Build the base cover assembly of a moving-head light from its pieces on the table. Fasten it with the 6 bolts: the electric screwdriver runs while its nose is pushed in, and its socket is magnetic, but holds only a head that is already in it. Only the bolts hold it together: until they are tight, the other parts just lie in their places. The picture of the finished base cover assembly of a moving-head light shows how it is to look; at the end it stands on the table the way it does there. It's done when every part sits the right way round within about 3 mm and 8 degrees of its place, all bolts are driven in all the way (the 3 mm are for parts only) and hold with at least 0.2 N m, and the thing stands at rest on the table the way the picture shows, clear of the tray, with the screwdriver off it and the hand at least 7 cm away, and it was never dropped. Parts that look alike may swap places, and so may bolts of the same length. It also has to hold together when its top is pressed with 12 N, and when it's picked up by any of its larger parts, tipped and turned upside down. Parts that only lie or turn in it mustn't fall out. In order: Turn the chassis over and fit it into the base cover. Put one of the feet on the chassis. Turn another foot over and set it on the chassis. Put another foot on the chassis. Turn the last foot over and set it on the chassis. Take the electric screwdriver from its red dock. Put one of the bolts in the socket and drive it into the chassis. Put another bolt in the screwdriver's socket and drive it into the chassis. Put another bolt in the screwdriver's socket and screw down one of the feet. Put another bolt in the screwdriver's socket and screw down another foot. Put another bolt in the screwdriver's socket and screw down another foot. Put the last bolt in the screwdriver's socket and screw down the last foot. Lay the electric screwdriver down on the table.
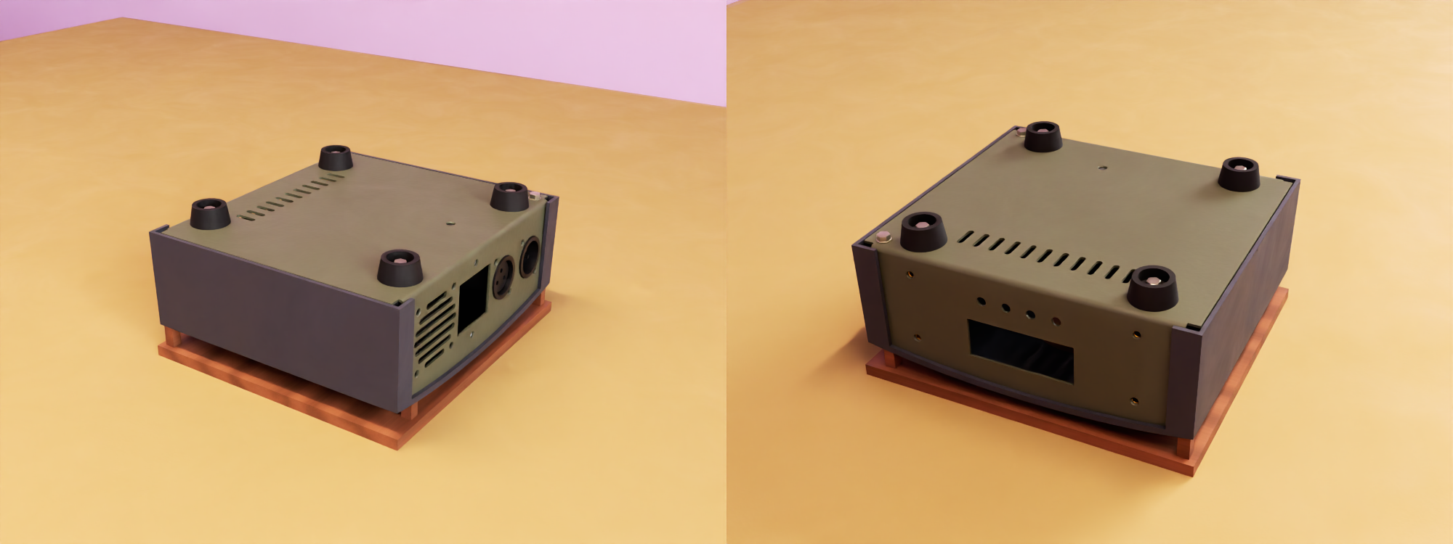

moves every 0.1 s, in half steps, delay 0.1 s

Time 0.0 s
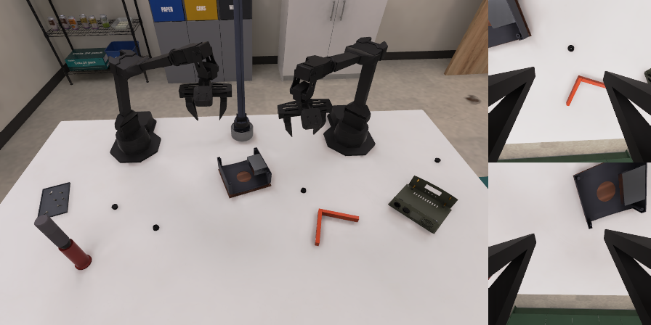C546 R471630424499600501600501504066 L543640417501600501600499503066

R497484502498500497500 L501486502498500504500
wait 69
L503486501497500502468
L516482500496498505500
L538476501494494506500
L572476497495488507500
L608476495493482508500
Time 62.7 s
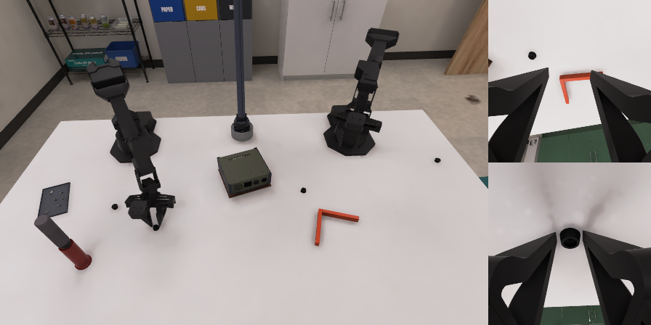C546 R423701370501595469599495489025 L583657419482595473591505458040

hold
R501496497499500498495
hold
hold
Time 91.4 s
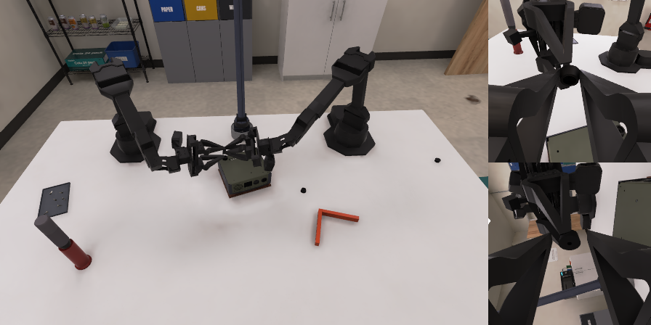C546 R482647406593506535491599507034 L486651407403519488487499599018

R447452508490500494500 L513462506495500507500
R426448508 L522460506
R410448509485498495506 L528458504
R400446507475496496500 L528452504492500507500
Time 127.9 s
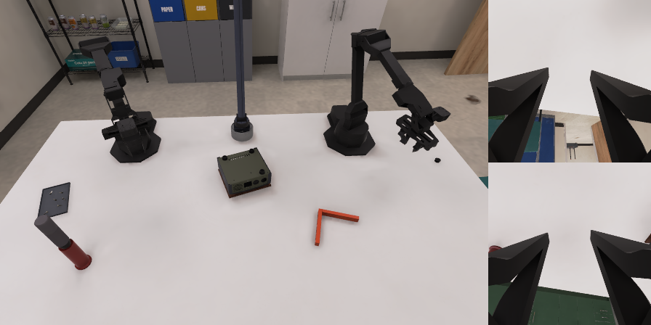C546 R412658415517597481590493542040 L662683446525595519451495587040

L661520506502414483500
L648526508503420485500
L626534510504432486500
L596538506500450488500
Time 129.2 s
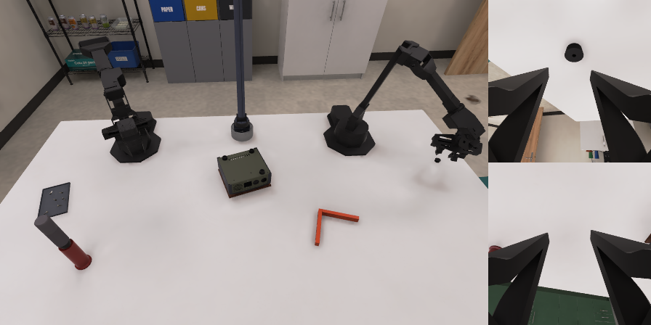C546 R412658415517597481590493542040 L696695448516592537407502536040

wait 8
L506498499
L501508502501498497500
L495518503
L489528502
L490532499
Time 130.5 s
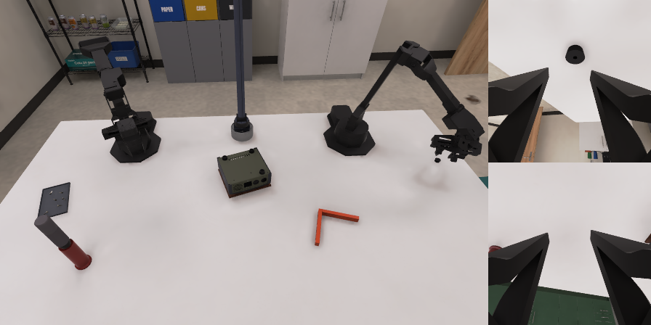C546 R412658415517597481590493542040 L696697448517591537406503535040

L492534498500502500500
L495530499
L495522499
L497514499
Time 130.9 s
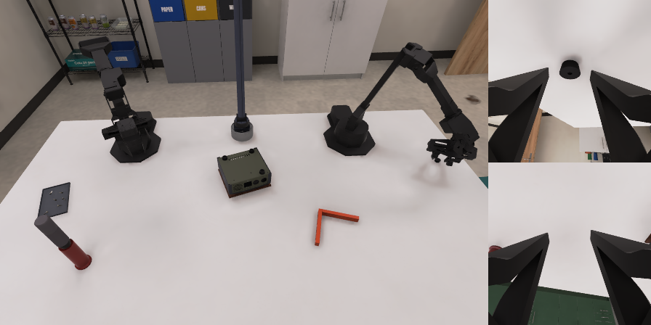C546 R412658415517597481590493542040 L695702448516591537406503535040

hold
hold
L499500498500500500495
hold
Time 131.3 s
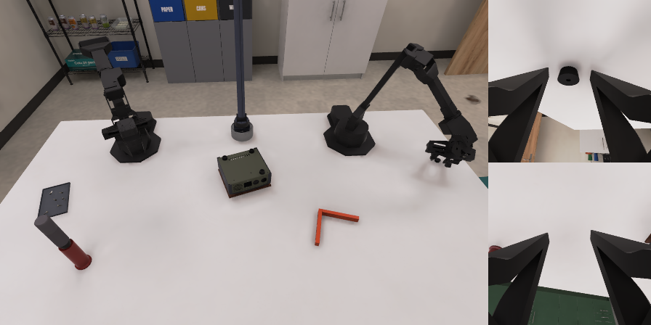C546 R412658415517597481590493542040 L695703448516592537406502535040

L500500500
L500498500499500498495
hold
L502498499499500498495
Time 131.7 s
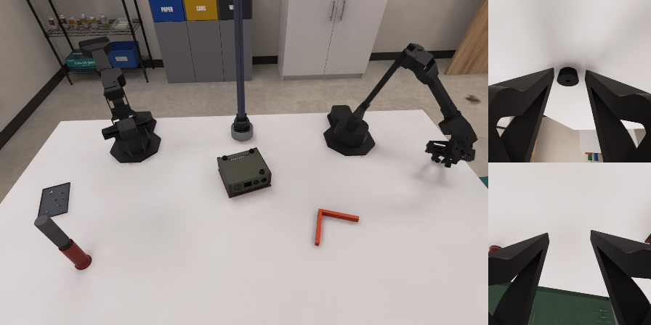C546 R412658415517597481590493542040 L695703448516592537406502535030

hold
L502498499499502498495
hold
L502498499499500498495
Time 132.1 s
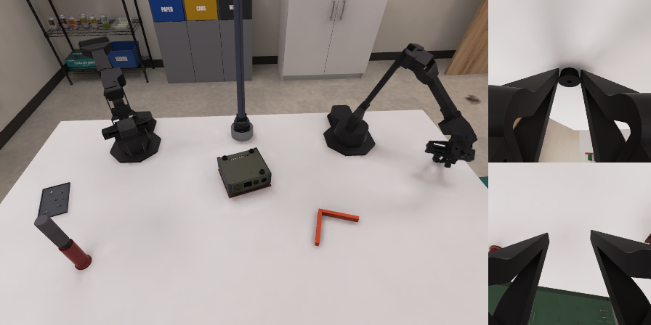C546 R412658415517597481590493542040 L695703448516592537406502535020

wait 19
R503488498498502497500 L502492499
R519486493506508490500 L504474495497500495500
R542482489517516481500 L504452491494500494500
R572474484531528470500 L484436488489500497500
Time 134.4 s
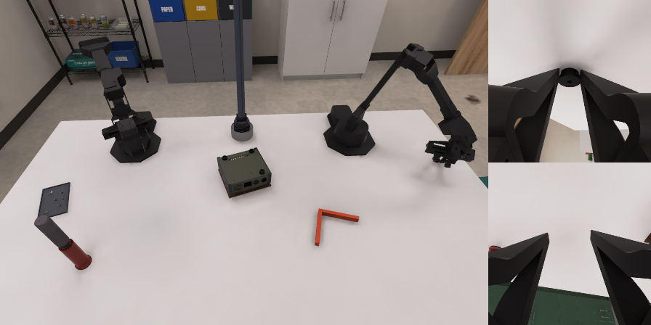C546 R412658415518597481591491541040 L695703448516592537406502535020

R598470482544538460500 L458422483485500502500
R616466481553544453500 L421422476479498508500
R626464477560548451500 L390428470475496512500
R629464478565548453500 L369434463471494517500
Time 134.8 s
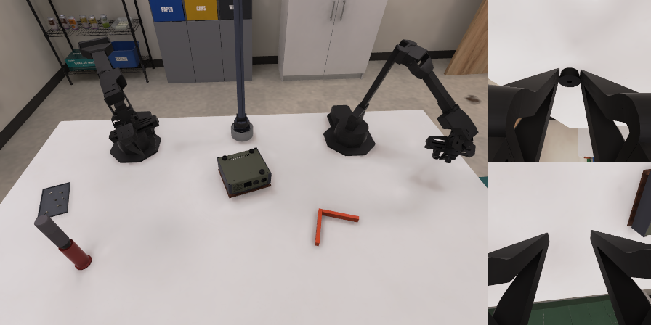C546 R424655413533594496593469521040 L689696446513594533406501535020

R629464478569548455500 L361436461470494520500
R629466478573546458500 L355438462470494524500
R628468476575546461500 L353440463471494526500
R628470474577544462500 L352442464472494528500
